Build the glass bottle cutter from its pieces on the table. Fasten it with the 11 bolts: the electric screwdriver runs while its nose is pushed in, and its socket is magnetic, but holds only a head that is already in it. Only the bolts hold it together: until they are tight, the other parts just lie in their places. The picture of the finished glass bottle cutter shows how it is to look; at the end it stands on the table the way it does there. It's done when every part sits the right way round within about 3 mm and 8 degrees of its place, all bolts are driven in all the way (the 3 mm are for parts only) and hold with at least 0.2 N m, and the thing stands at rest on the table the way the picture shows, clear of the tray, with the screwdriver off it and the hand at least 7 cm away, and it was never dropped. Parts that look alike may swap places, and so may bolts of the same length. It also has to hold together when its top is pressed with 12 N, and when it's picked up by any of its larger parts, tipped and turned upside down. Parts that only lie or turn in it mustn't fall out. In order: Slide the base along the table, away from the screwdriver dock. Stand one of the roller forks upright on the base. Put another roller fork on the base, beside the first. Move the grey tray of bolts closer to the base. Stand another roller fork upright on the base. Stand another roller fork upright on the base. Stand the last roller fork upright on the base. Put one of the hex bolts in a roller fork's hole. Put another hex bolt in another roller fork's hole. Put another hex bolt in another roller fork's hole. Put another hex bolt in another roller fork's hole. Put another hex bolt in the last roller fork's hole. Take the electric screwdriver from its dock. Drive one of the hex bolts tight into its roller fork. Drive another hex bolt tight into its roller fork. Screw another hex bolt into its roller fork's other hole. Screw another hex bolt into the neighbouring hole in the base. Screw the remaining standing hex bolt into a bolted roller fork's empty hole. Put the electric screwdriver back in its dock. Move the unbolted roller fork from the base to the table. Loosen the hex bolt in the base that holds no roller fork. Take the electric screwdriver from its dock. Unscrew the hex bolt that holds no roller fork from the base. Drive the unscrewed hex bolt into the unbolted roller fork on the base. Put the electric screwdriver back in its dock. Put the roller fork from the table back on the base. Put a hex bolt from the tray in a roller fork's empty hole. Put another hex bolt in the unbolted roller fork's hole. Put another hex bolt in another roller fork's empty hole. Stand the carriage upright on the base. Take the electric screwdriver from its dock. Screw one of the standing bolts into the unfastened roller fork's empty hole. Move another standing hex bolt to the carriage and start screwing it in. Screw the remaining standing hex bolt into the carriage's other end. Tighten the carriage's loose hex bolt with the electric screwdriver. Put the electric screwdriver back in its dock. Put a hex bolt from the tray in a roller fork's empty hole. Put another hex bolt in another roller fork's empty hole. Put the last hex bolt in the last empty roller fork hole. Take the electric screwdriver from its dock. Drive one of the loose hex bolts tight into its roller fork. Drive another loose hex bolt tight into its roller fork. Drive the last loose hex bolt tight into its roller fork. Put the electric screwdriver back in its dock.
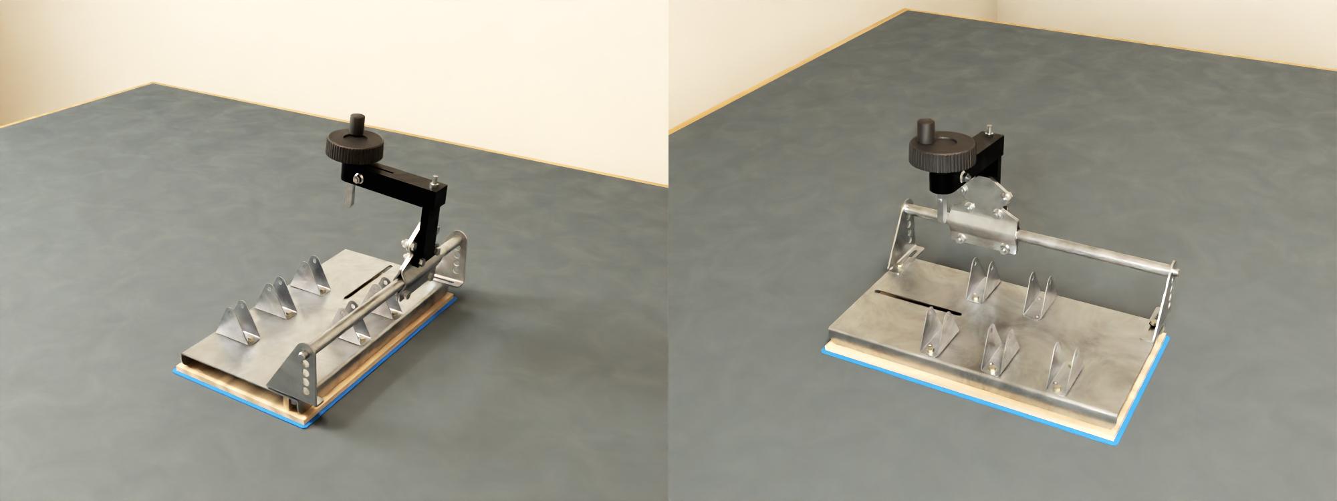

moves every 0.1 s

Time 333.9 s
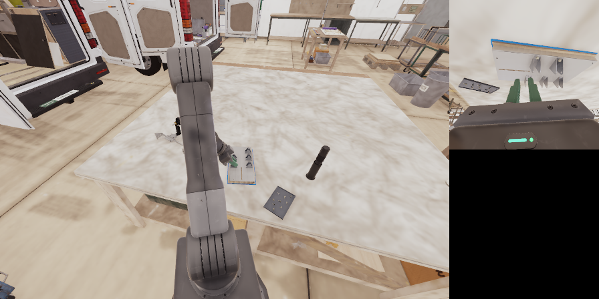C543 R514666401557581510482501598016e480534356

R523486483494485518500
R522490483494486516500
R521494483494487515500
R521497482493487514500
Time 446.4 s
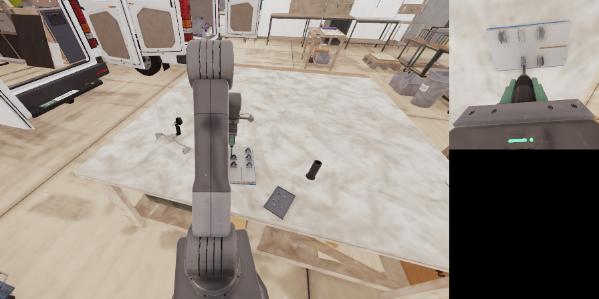C543 R509649422500600499495499400033e492533352

hold
hold
hold
hold
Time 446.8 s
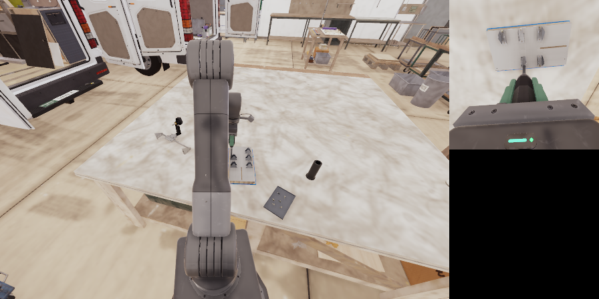C543 R509649422500600499495499400033e492533352

hold
hold
hold
hold
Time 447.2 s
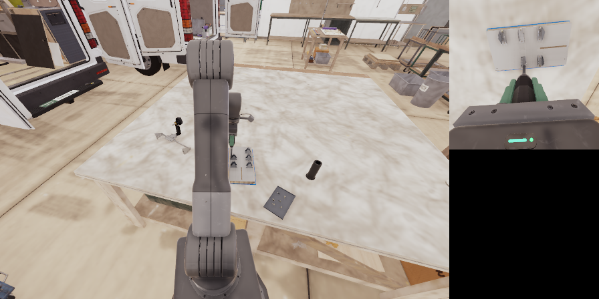C543 R509649422500600499495499400033e492533352

hold
hold
hold
hold
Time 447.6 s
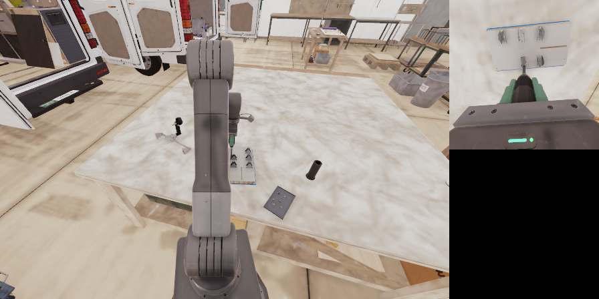C543 R509649422500600499495499400033e492533352

hold
hold
hold
hold
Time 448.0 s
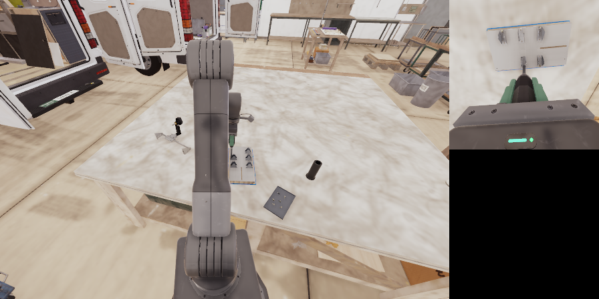C543 R509649422500600499495499400033e492533352

hold
hold
hold
hold
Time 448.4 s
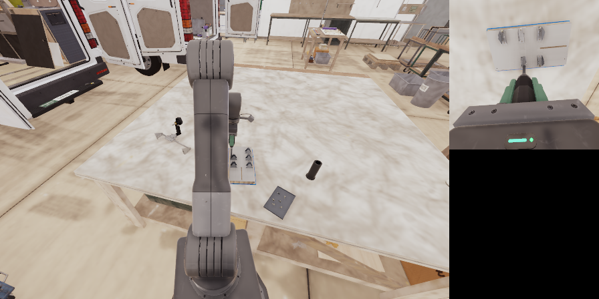C543 R509649422500600499495499400033e492533352

hold
hold
hold
hold
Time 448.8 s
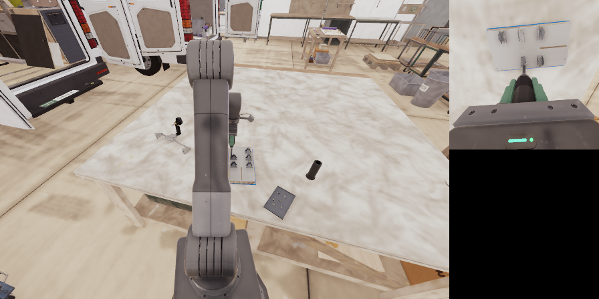C543 R509649422500600499495499400033e492533352

hold
hold
hold
hold
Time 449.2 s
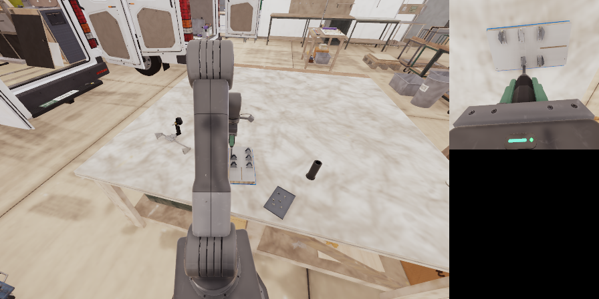C543 R509649422500600499495499400033e492533352

hold
hold
hold
hold
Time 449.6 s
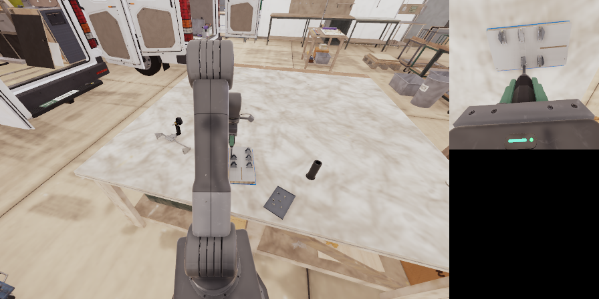C543 R509649422500600499495499400033e492533352

R500499499
R500498499
R500497499
R500495499
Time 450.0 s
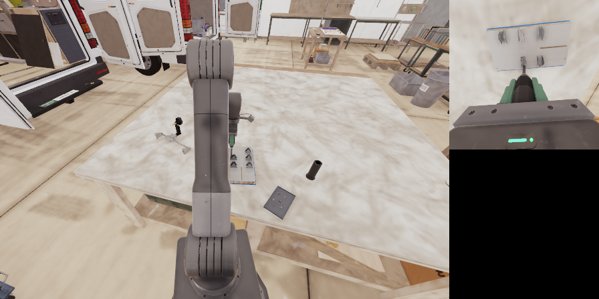C543 R509649421500600500495500400033e492532351

R500493499
R500490499
R500490499
R500491499
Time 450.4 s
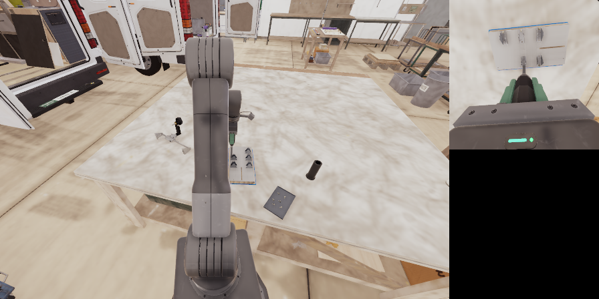C543 R509646421500600500495500400033e492531350

R500491498
R499486496
R499480493
R497477487
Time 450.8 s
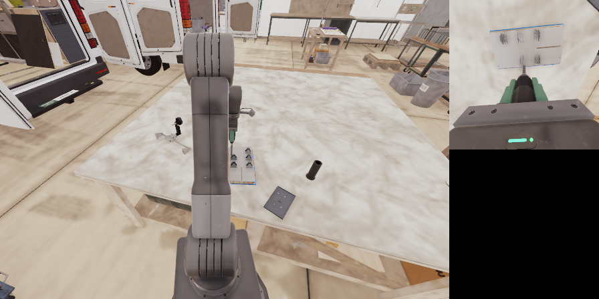C543 R509640419500600500495500400033e492529346

R496478482
R496488477
R496500476
R497511479
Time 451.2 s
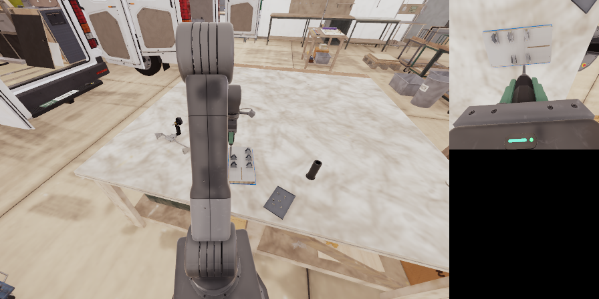C543 R507637411500600500495500400033e491524338

R498515485
R499514490
R499509494
R499504497
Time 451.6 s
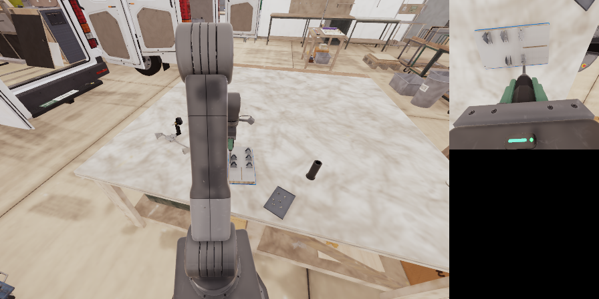C543 R506643407500600500495500400033e491524338

hold
hold
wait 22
R500500499
R501501499
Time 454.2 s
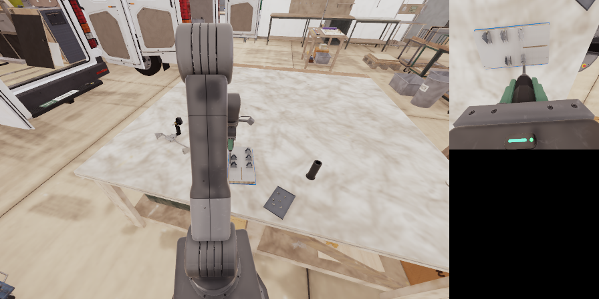C543 R506644407500600500495500400033e491524339

R501504499
R502507500
R502508500
R502506499
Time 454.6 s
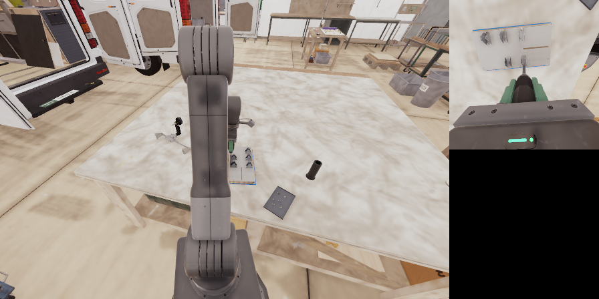C543 R507647407500600500495500400033e491525341

R501503498
R501501498
R500500498
R499500499
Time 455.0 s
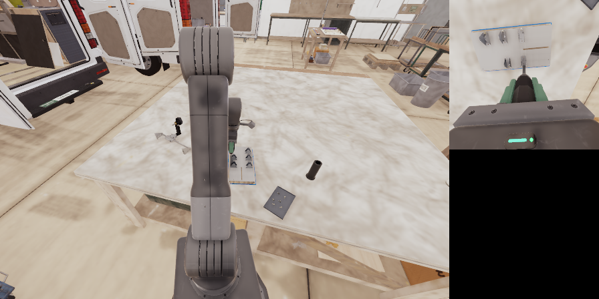C543 R508648407500600500495500400033e491526341

R498500499
R498500499
R494499499500500495500
R487499499500500489500
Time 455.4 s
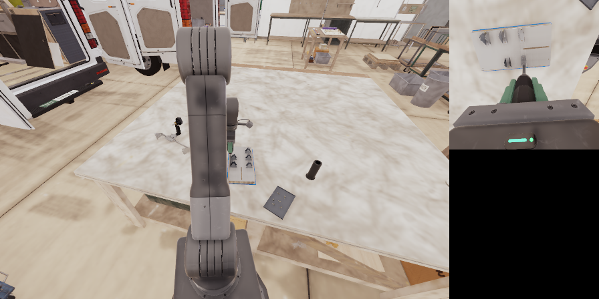C543 R506648407503600500495500400033e490526342

R482500499499500484500
R482502500499500483500
R483504501499500483500
R482505501499500483500
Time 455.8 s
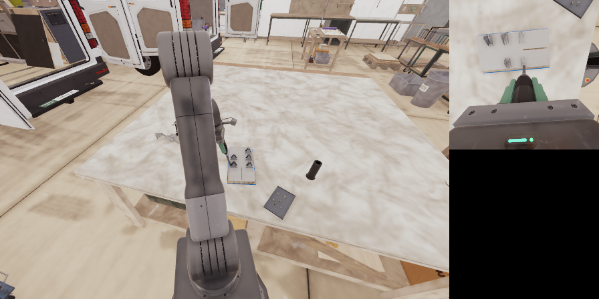C543 R498648409530595497493499400033e479526345

R486504501500500487500
R494502499
hold
R501499499
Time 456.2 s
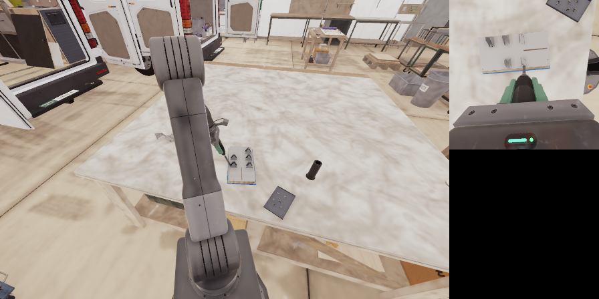C543 R495649409538592497493500400033e474529348

R500499501
hold
R500499500
R500499498501499501500
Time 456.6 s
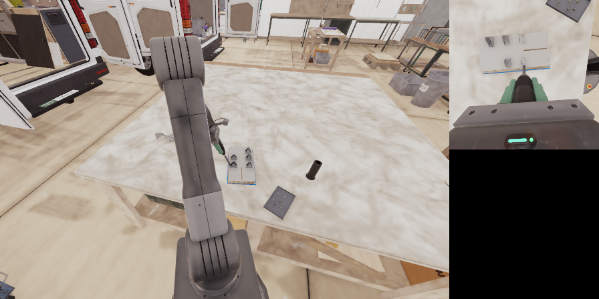C543 R495649410538592497493499400033e474529348

R505497498501499505500
R512494499501500512500
R518492499501500517500
R520493498501500518500
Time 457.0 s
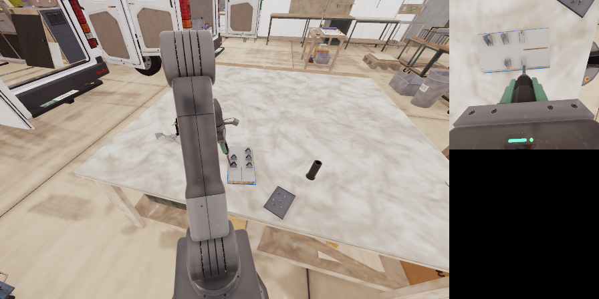C543 R501648409521598498494500400033e480526345

R520494498501500517500
R520495498501500516500
R515497499501500512500
hold
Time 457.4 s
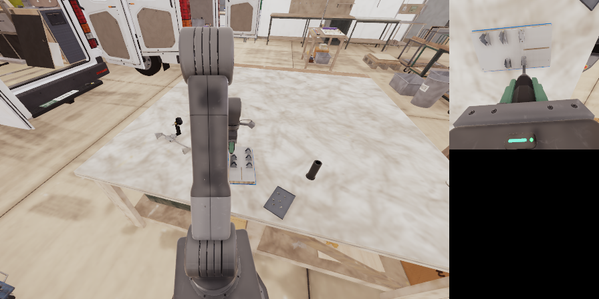C543 R508648407500600500495500400033e491526342

hold
hold
R500499499
hold
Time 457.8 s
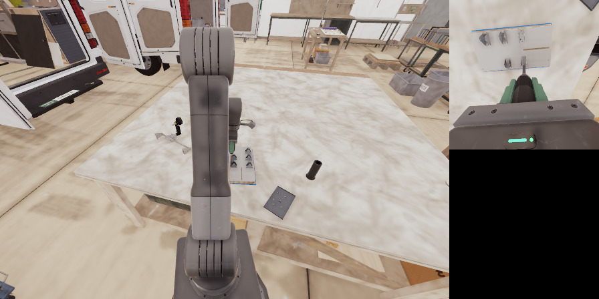C543 R508648407500600500495500400033e491526342

hold
hold
hold
hold
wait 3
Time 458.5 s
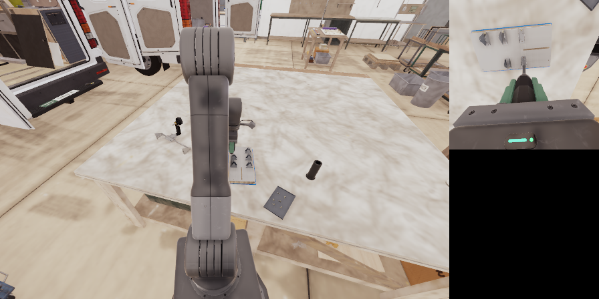C543 R508648407500600500495500400033e491526342

hold
hold
hold
hold
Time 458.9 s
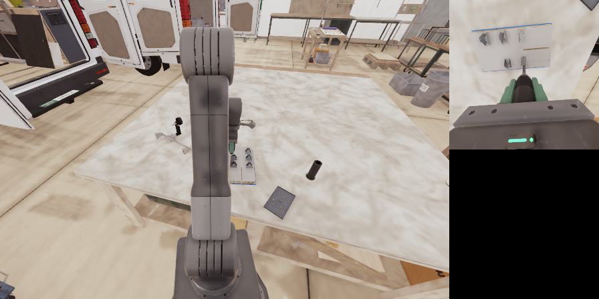C543 R508648407500600500495500400033e491526342

hold
hold
R501499500
hold
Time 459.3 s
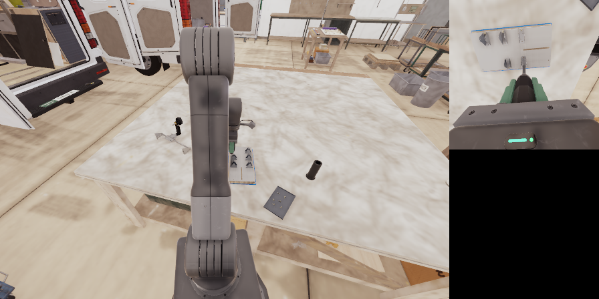C543 R508648407500600500495500400033e491526342

R500499499
R500499498
R501499498
R502499499
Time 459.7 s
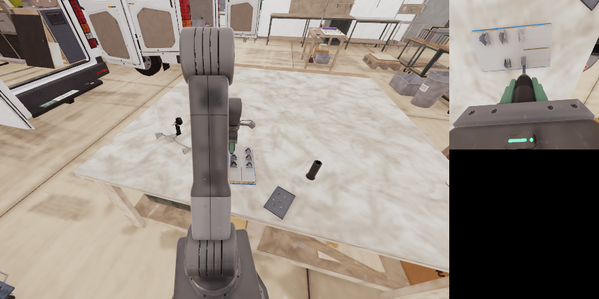C543 R508648407500600500495500400033e491526342

R501499500
R500499501
hold
R499499500
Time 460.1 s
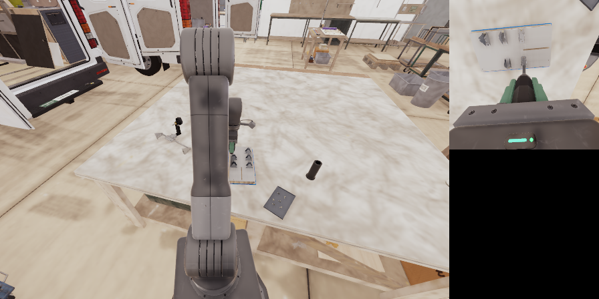C543 R508648408500600499495499400033e491526342

R498499499
hold
R500501499
R501502499
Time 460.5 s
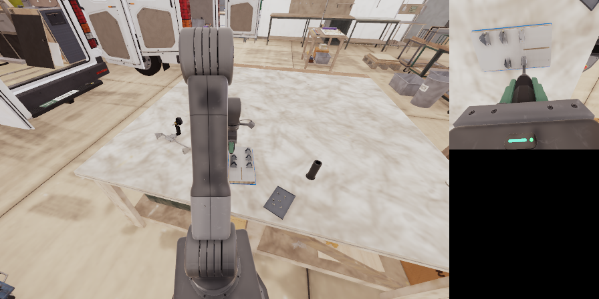C543 R508648408501600500495500400033e491526342

R501503498
R501503498
hold
R501502499
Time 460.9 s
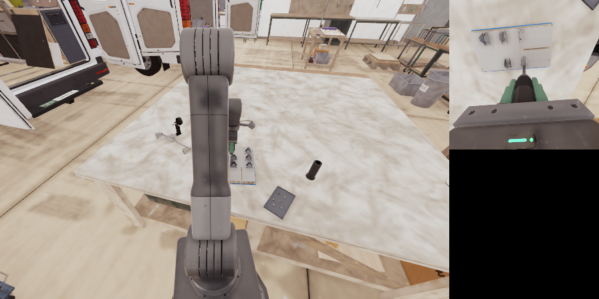C543 R508649408500600500495500400033e491526342

hold
R501503499
hold
hold
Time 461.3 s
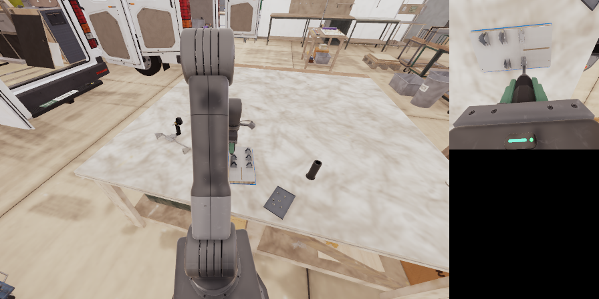C543 R508649408500600499495499400033e491526343

hold
R501501500
R501499500
R501498500
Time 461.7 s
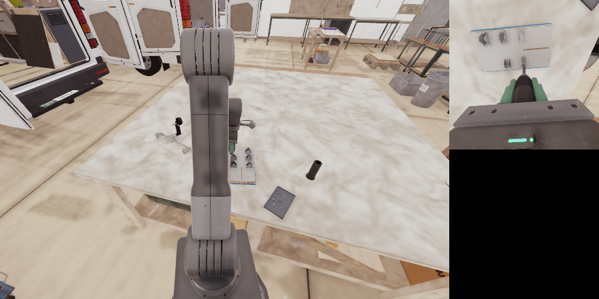C543 R508649408500600499495499400033e491526343

hold
hold
hold
hold
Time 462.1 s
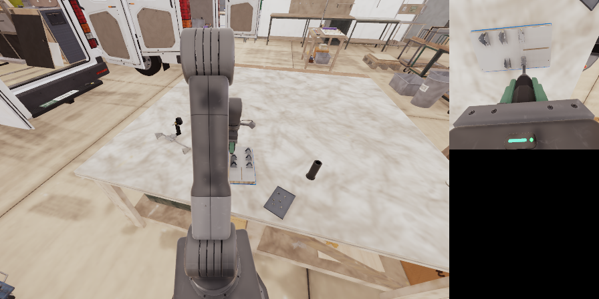C543 R508648408500600499495499400033e492526343

hold
hold
hold
hold
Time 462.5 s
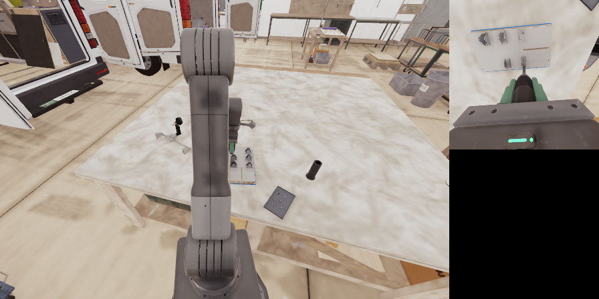C543 R508648408500600499495499400033e492526343

hold
hold
hold
hold
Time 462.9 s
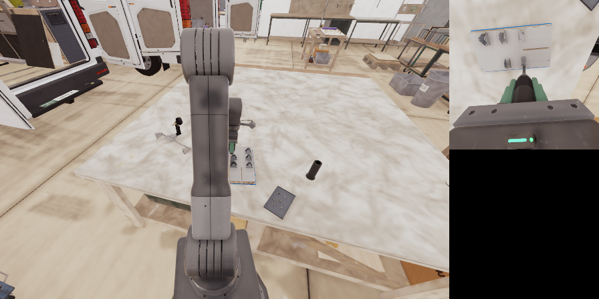C543 R508648408500600499495499400033e492526343

R500499499
hold
R500498499
R500496499
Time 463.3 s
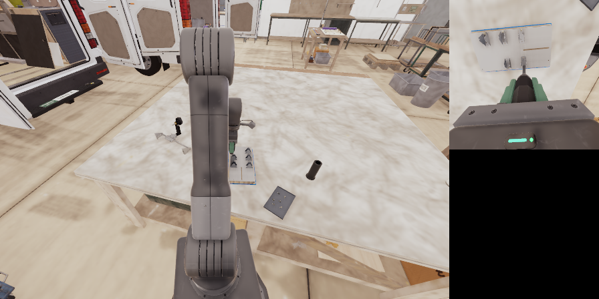C543 R508648407500600499495499400033e491526342

hold
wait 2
R500498499
hold
hold
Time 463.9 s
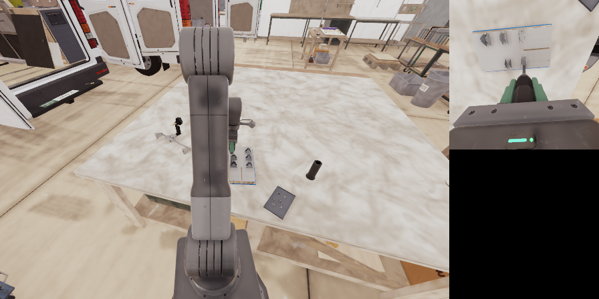C543 R508648407501600500495500400033e491526341

hold
R500500499
hold
R499500498
R499500497
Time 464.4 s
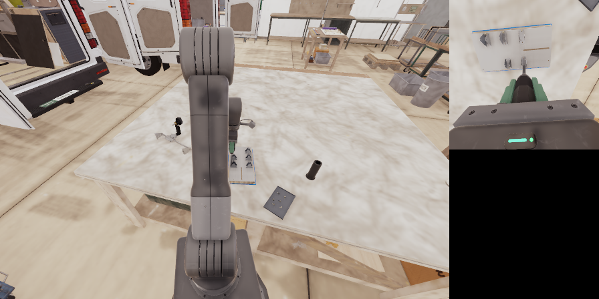C543 R508648407501600500495500400033e491526342

R501500497
R502500498
R502500499
R501500501
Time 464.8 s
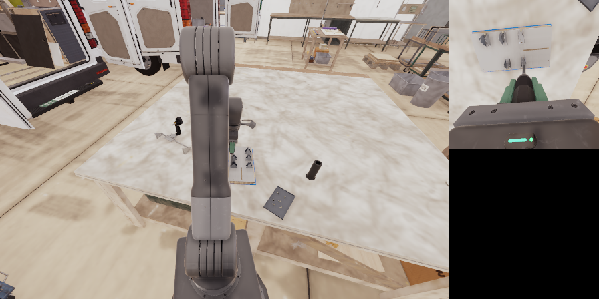C543 R508648407500600500495500400033e492526341

R499500501500500500500
R497501501
hold
R498500499
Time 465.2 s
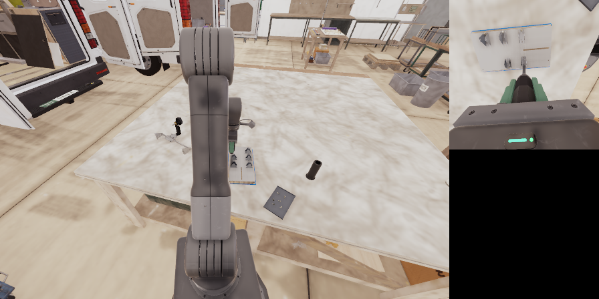C543 R508648408501600499495499400033e491526342

R499501499
R500503498
R501504499
R501504499
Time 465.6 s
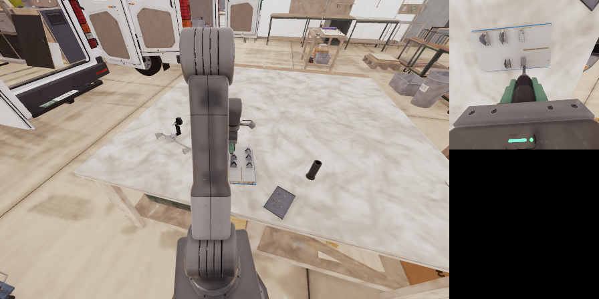C543 R508648407500600500495500400033e491526342

hold
R500503500
R500503499
hold
